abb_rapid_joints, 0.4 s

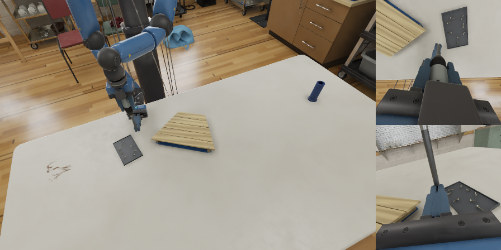R joints -38 -11 52 -116 -62 -36, 411 -183 76, 96 -26 -10, -26 -97 0, 2. L joints -50 30 72 0 -102 37, 423 -187 233, 0 0 -100, -22 -98 0, 33. Torso joints 821. Base. Camera 1102 -160 832, -61 20 -76, 38 92 -6
T_ROB_R: MoveAbsJ [-37.9,-11.1,52.0,-116.2,-62.2,-36.2], vmax, fine, tool0;
T_ROB_R: g_MoveTo 1.7;
T_ROB_L: MoveAbsJ [-49.6,29.6,72.1,-0.2,-101.9,37.0], vmax, fine, tool0;
T_ROB_L: g_MoveTo 32.7;
Set_torso [821.2];
Set_base [0.0,0.0,0.0];

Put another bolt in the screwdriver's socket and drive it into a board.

T_ROB_R: MoveAbsJ [-38.0,-11.1,52.1,-116.4,-62.5,-36.1], vmax, fine, tool0;
T_ROB_R: g_MoveTo 0.0;
T_ROB_L: MoveAbsJ [-49.5,29.4,72.4,0.1,-102.0,36.9], vmax, fine, tool0;
T_ROB_L: g_MoveTo 0.0;
Set_base [0.0,0.1,0.0];
